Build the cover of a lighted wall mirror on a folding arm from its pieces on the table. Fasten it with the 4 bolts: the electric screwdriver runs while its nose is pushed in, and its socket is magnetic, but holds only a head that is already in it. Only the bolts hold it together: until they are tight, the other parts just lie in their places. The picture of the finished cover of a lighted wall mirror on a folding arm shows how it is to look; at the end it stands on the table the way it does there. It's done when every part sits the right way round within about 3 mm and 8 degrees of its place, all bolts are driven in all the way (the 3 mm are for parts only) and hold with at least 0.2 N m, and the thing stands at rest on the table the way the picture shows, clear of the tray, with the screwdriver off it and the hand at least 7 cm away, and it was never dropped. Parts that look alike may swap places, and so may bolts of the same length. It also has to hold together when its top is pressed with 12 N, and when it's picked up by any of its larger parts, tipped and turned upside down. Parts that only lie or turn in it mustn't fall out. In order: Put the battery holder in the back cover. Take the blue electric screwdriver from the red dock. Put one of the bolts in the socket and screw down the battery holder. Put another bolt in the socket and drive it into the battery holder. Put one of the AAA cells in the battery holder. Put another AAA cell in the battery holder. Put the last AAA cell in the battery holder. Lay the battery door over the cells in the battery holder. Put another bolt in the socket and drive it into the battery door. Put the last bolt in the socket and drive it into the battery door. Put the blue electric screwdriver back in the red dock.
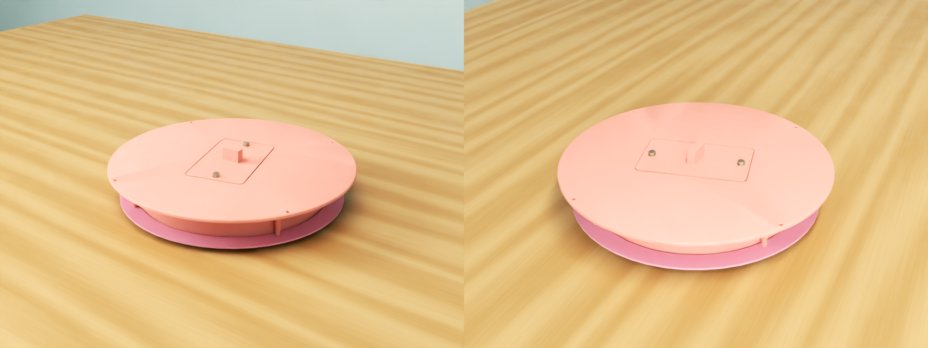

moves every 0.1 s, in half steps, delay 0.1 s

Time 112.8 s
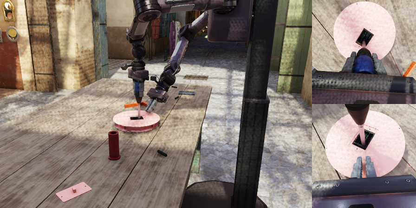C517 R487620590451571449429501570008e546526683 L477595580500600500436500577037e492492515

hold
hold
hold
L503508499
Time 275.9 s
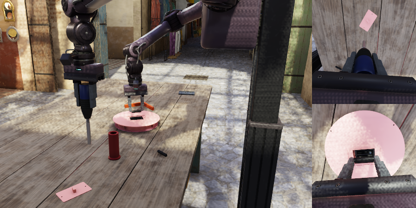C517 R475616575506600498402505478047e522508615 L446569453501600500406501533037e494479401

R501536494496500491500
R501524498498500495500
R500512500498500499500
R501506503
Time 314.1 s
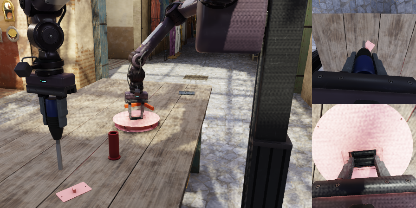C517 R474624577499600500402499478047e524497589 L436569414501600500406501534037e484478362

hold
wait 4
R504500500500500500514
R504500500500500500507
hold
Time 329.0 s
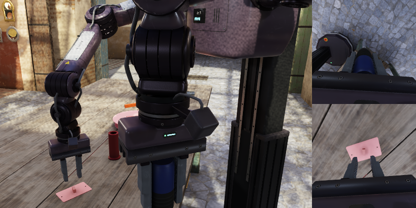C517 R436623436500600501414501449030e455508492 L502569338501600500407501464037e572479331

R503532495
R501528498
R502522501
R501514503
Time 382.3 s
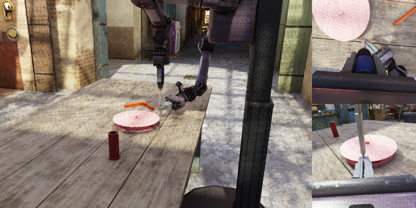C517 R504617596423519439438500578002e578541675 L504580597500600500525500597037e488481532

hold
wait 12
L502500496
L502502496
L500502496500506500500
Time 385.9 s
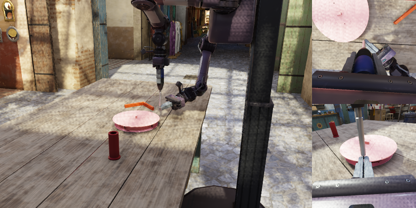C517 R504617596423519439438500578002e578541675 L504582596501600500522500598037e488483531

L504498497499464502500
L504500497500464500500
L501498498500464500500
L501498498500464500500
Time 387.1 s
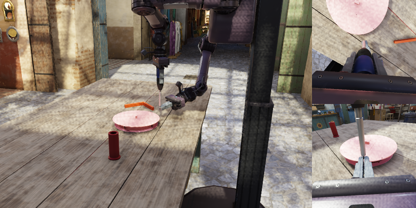C517 R504617596423519439438500578002e578541675 L504582596501600499472501596037e488487530

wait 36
R501498498500500500514
R501498498500500500508
hold
hold
hold
hold
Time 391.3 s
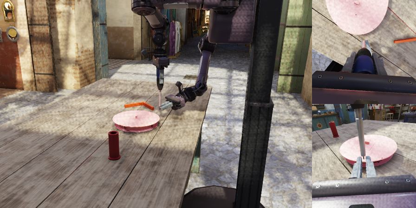C517 R504617596423519439438500578012e578541675 L504582596501600499472501596037e488487530

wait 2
R503500499
R506498501 L504492497e501488503
R505496503504500497500e498492508 L498490495
R503498499506498492500 L489492487501494503500e498480492
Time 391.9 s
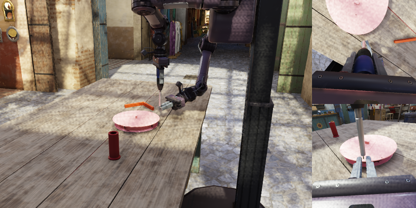C517 R504616597423519439438500578009e578540675 L504581596501600499473501596037e488486530

R496500495513494484500 L476496473500484500500
R482498488522492476500 L457496461500474500500
R473504479530490466500 L448508449500468500500e499500452
R463506471535488460500e436456518 L440514443502464501500
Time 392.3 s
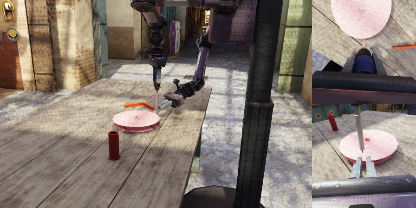C517 R502617595430538439435500576009e572532681 L497581591500600499459501591037e487484522

R463508471536486463500 L441518448501464503500e501506455
R474510477532488470500 L454516459499470502500
R482504486522494480500 L468508476499480502500
R495506493511496488500 L488510484500488500500
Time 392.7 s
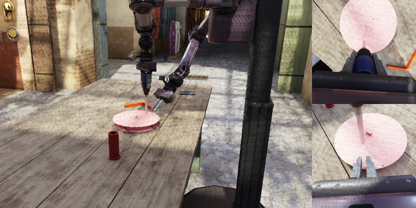C517 R494619590448567447428500570009e559527681 L485585581500600500438500578037e487486514

R499504497505498496500 L498504495
L501500498
hold
hold
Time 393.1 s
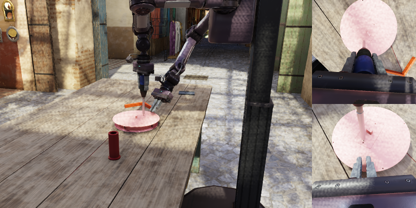C517 R493620590451571449428500569009e558527680 L483587580500600500435500576037e487486513

R501500498
hold
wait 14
L503498499
L505502498
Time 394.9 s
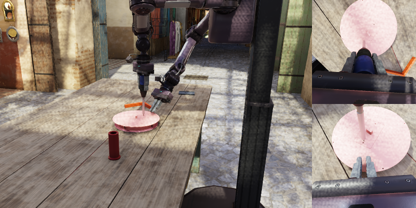C517 R493620589451571449428500569009e558527680 L483587580500600500435500576037e487487513

L506504497
L506504497
L505504498
hold
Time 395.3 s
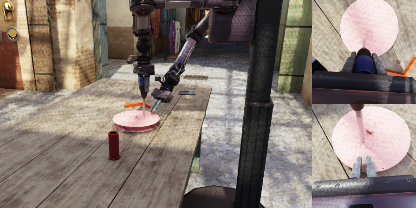C517 R493620589451571449428500569009e558527680 L484589579500600500435500576037e487488513

L501500498
L501500498
hold
L501502498
hold
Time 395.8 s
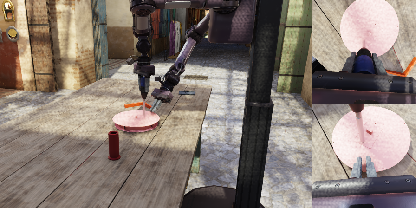C517 R493620589451571449428500569009e558527680 L484589579500600500436500576037e487488513

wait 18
L501500498
L501498498
L498498499
hold
L501498498
L503498495
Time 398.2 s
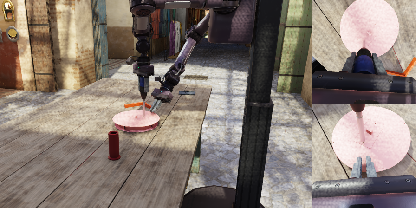C517 R493620589451571449428500569009e558527680 L484589579500600500435500576037e487488513

L505496496
L505498498
L506498501
L504498502
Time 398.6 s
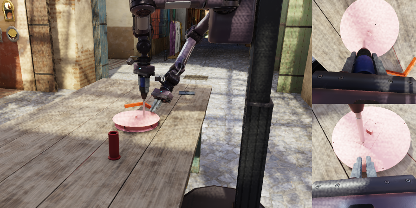C517 R493620589451571449428500569009e558527680 L484589579499600500435499576037e487488513

L501498503
L499500502
hold
L502498496
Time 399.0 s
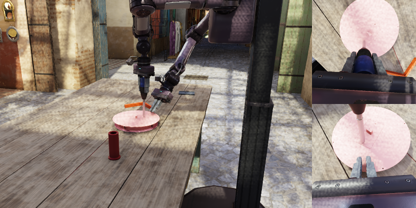C517 R493620589451571449428500569009e558527680 L484590580500600500435500576037e487488513

hold
L504498497
L503498499
hold
hold
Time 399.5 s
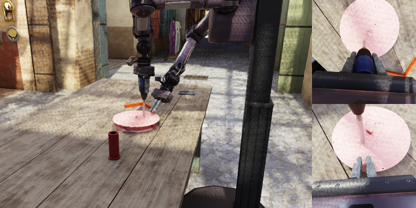C517 R493620589451571449428500569009e558527680 L484590579500600500435500576037e487488513

hold
Le509566482
hold
L503502495
L501502498
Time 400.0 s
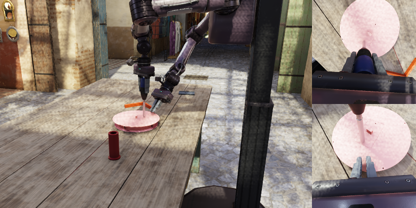C517 R493620589451571449428500569009e558528680 L484590579500600500436500576037e489497510

L503508499
L503510499
L503510499
hold
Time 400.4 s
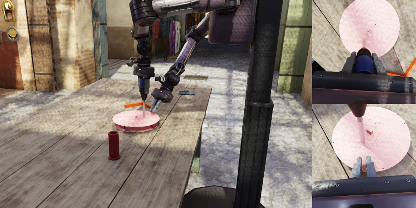C517 R494620589451571449428500569009e558528680 L484591580500600500435500576037e489497511

hold
L504508497
hold
hold
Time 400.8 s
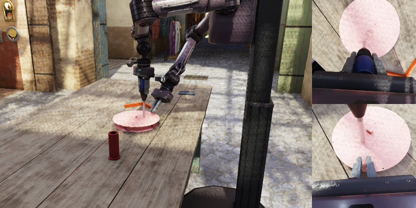C517 R493620589451571449428500569009e558528680 L484592579500600500435500576037e489497511

L501508498
hold
hold
L504508497
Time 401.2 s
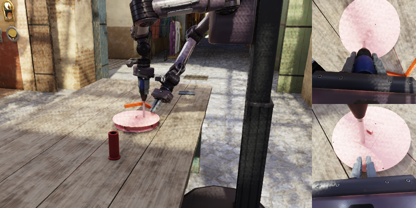C517 R494620589451571449428500569009e558528680 L484592580500600500435500576037e489498511

hold
hold
hold
L503508499
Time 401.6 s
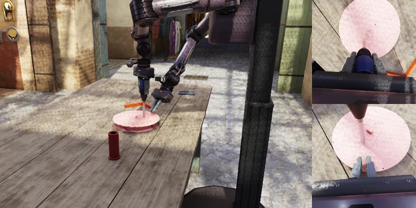C517 R493620589451571449428500569009e558528680 L484592579500600500435500576037e489498511

hold
L504508497
hold
hold
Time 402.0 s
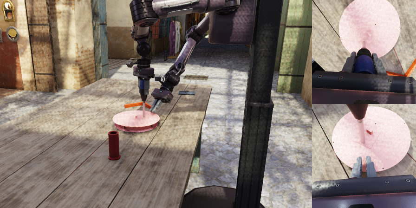C517 R493620589451571449428500569009e558528680 L484592580500600500435500576037e489498511

L503508499
hold
L504508497
hold
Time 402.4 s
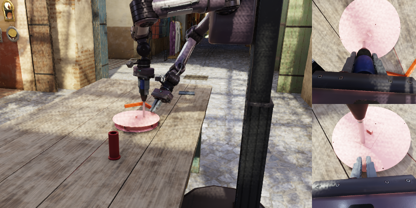C517 R493620589451571449428500569009e558528680 L484592580500600500435500576037e489498511

L504508497
hold
L503508499
hold
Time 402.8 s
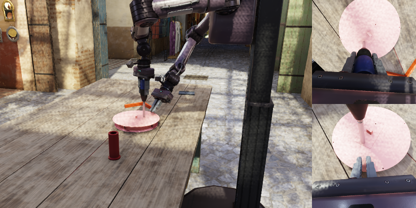C517 R493620589451571449428500569009e558528680 L484592579500600500435500576037e489498511

L504510497
hold
L504508497
hold
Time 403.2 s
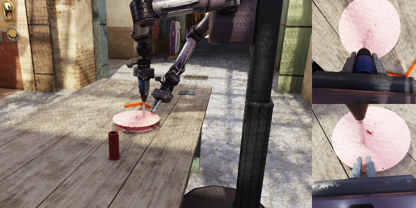C517 R494620589451571449428500569009e558528680 L484593580500600500435500576037e489498511

hold
hold
L504508497
hold
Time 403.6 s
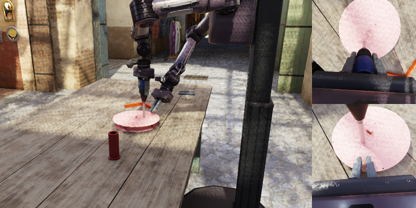C517 R493620589451571449428500569009e558528680 L484593580500600500435500576037e489498511

hold
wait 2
Le533600486
hold
R501504498501500498500
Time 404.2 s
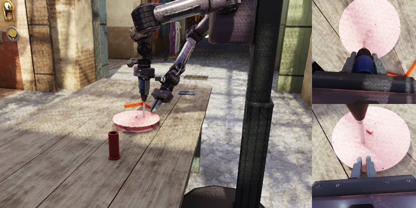C517 R493620590451571449428500569009e558527680 L484593580499600499436500576037e492509509

R501508498
R500508500 L501508498
R502508501 Le496492507
L503502499
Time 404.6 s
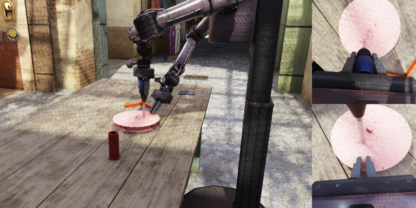C517 R493622590452571449428500569009e558528679 L484593580500600500435500576037e492509509

L504498497e494484503
L502494496
L502490496e494482503
L501484498
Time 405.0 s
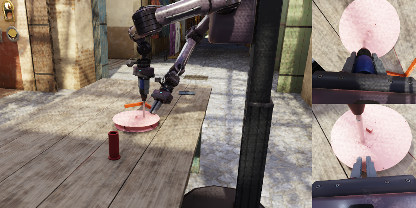C517 R493622590452571449428500569009e558528679 L484592579500600500435500576037e491506508

L501474498e492474507
L503470499
L503470499e493472505
R503496499 L501474498
